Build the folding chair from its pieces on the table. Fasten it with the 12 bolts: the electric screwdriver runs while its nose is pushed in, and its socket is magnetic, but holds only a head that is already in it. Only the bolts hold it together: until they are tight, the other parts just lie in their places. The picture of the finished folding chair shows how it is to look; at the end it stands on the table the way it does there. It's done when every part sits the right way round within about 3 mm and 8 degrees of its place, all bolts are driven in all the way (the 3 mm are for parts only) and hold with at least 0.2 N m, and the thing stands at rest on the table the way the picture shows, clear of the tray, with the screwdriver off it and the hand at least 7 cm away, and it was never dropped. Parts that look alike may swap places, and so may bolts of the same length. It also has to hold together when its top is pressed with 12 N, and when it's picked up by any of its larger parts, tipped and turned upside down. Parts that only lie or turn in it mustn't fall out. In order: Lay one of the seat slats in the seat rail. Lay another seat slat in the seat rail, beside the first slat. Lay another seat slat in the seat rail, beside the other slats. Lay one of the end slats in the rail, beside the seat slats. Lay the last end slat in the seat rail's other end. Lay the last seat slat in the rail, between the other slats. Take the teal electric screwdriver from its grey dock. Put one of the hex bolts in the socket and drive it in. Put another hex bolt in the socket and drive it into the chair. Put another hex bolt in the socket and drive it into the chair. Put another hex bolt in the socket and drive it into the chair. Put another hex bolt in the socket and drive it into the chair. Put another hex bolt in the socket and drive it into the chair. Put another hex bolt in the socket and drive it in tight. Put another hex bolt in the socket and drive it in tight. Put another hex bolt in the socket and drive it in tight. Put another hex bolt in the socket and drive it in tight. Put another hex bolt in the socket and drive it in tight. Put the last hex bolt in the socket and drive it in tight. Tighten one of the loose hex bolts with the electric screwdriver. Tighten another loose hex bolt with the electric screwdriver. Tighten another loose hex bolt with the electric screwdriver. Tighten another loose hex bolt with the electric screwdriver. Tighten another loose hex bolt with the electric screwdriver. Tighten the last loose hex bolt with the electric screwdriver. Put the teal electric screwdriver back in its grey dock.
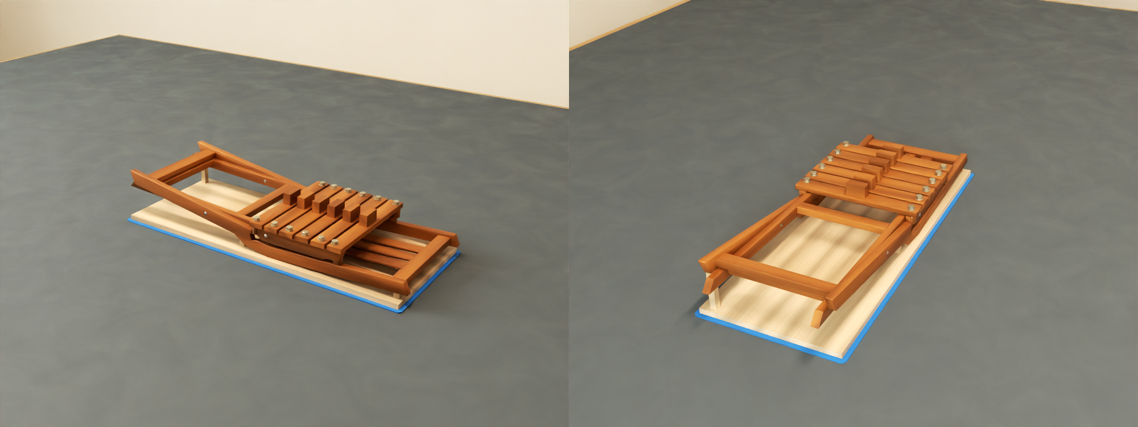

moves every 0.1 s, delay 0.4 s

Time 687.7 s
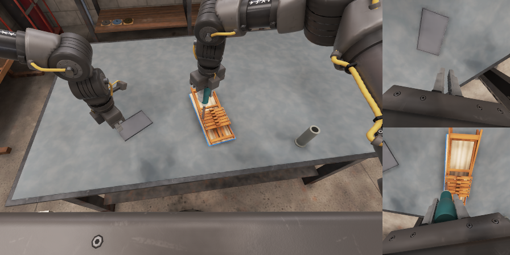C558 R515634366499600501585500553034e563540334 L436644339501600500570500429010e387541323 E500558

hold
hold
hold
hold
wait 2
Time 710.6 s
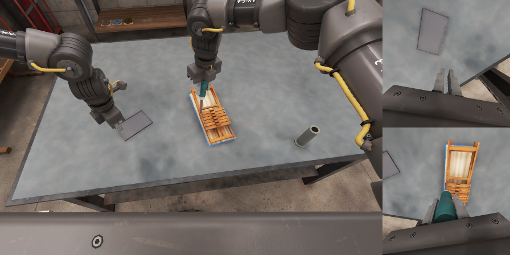C558 R513634374499600501585500553034e555542333 L436644339501600500570500429010e387541323 E500558

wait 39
R503492499
R507482497e509484498
R520474493
R536473488
R550475484
R554480483499501500500
R557484482499501500500
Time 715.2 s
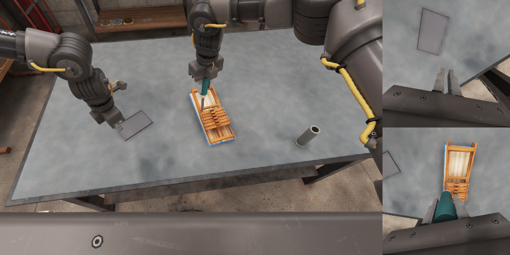C558 R516628373500600502585500553034e559536333 L436643339501600500570499429010e388540322 E500558

R558487482e558485485
R558488482
R558490482500501500500
R560491483
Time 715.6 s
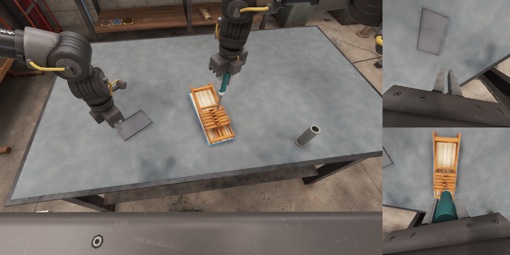C558 R536620367499600501585500552034e581529330 L436643339501600500570500429010e387540322 E500558

R559492484
R558493484499501500500
R556493483e543495471
R557493482
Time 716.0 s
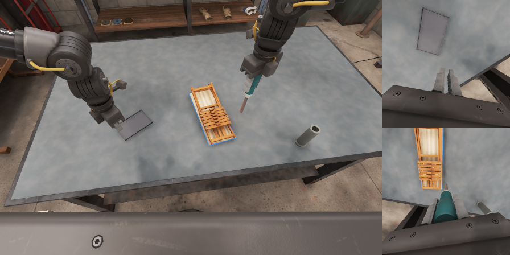C558 R556616361499600502586500552034e598525324 L436643340501600500570499429010e387540322 E500558

R557490482
R558489482500501500500
R557490481
R556491481e533500464
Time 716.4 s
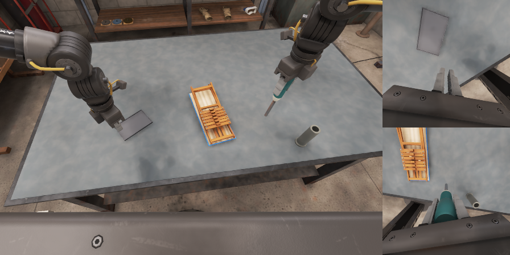C558 R581613353499600501586500551034e621523310 L436643339501600500570500429010e387540322 E500558

R555492481500501499500
R548495485
R538499488
R524503493
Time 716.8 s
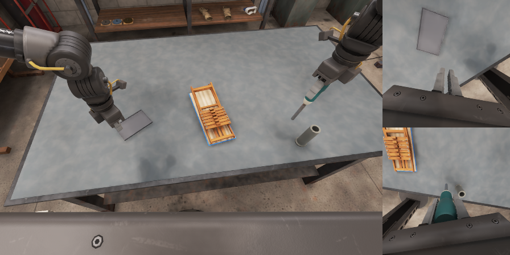C558 R603610346499600501587501550034e636524296 L436643339501600500570500429010e387540322 E500558

R512507497
R504507499
R502505499
hold
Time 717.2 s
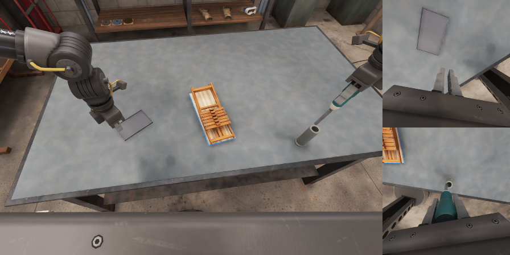C558 R618609341499600501587500549034e642526287 L436643340501600500570500429010e387540323 E500558

hold
hold
hold
hold
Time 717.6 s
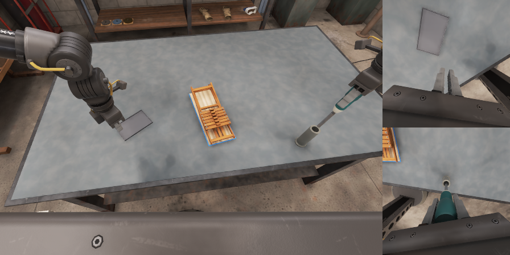C558 R620612340500600501587500549034e644528285 L436643339501600500570500429010e387540322 E500558

hold
hold
R500499500
hold
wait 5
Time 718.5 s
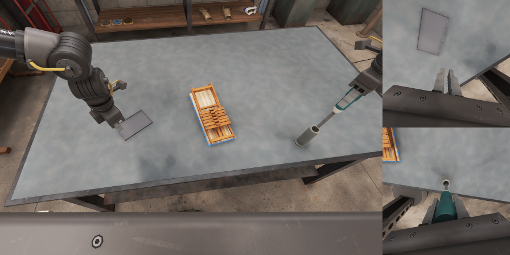C558 R620612340500600501587500549034e644528285 L436643339501600500570500429010e387540323 E500558

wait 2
R500503499
R500506498
R500508498
R499508500
R500510501
R500515501
R500522500
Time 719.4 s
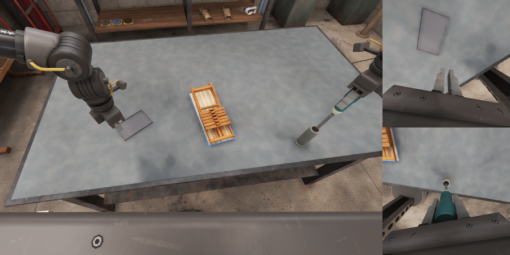C558 R620614340500600501587500549034e644529286 L436643340501600500570500429010e387540322 E500558

R500528500e499511506
R500532500
R499532501e500520507
R498528500
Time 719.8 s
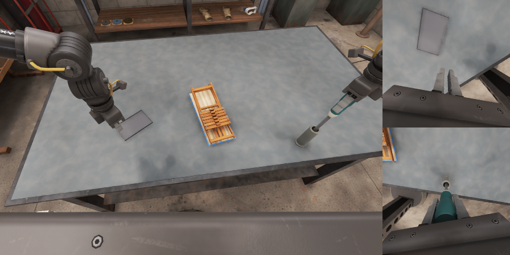C558 R620620340500600501587500549034e645532287 L436643340501600500570500429010e387540323 E500558

R498525500
R499519499
R501515499e501513502
R501511499
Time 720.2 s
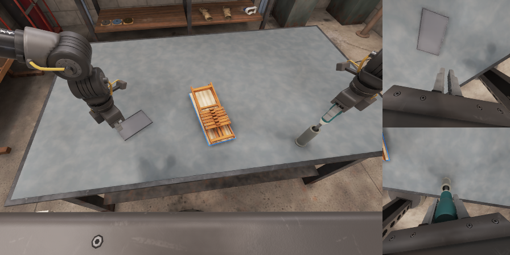C558 R620633340500600501587500549034e644539290 L436643339501600500570500429010e387540322 E500558

R502508499
R501506500
R501503500
hold
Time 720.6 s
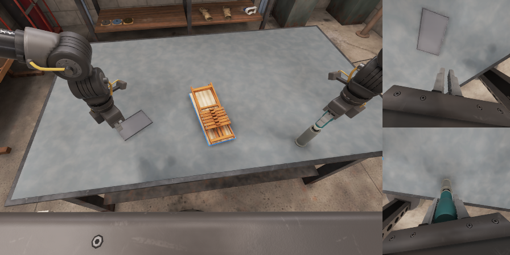C558 R620640340500600501587500549034e645544291 L436643340501600500570500429010e387541323 E500558

hold
hold
hold
hold
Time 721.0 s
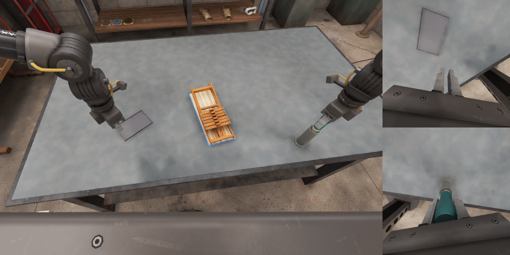C558 R621642340499600501587500549034e645545291 L436644340501600500570500429010e387541323 E500558

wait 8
R500500500500500500526
hold
hold
hold
hold
R499496500
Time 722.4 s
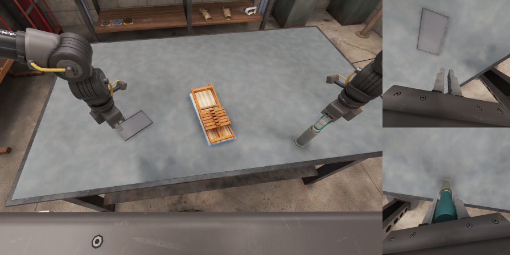C558 R621642340499600501587500549044e645545291 L436644340501600500570500429010e387541323 E500558

R499490500
R499482499
R499475499
R500469499
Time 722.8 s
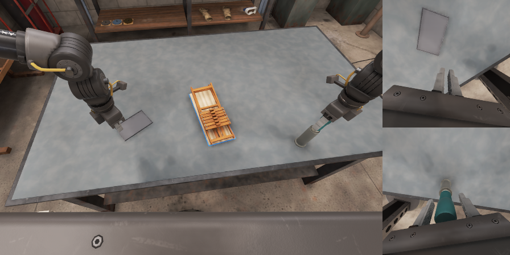C558 R621642340499600501587500549060e645545291 L436644340501600500570500429010e387541323 E500558

R500465500
R500463500
R500463501
R500468500e496480497
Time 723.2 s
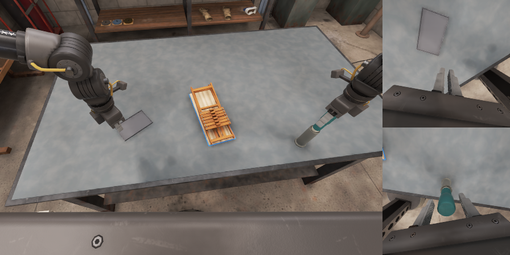C558 R620635340499600502587500549060e645543289 L436644340501600500570500429010e387541323 E500558

R500476500
R499485500
hold
R500499500
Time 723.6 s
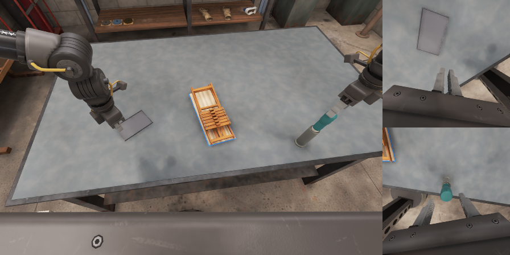C558 R620619340499600502587500549060e646535286 L436643340501600500570500429010e387540323 E500558

hold
hold
hold
hold
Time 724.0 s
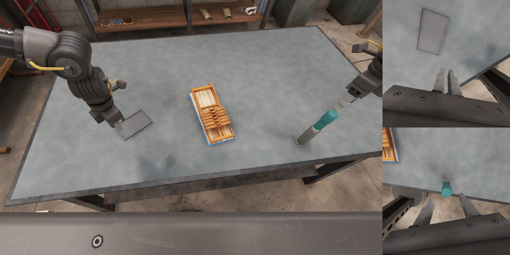C558 R620615340499600502587500549060e645531286 L436643340501600500570500429010e387540323 E500558

hold
hold
hold
hold
